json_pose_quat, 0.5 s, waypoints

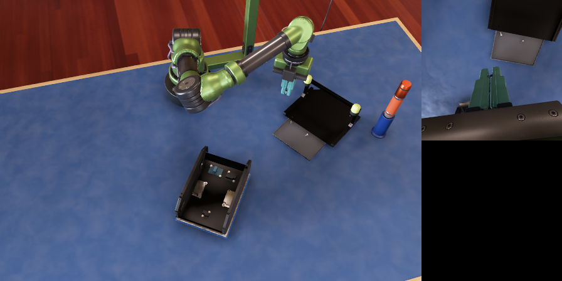R 238 244 189, 0 0 -100, 60 80 0, 6. Camera 962 -178 1086, -55 15 -82, 26 97 0
{"arm": {"position": [0.238, 0.244, 0.189], "rotation": [0.001, 0.316, 0.949, -0.001], "gripper": 0.006}}

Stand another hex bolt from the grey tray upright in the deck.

{"arm": {"position": [0.267, 0.274, 0.077], "rotation": [-0.002, 0.401, 0.916, 0.001], "gripper": 0.003}}
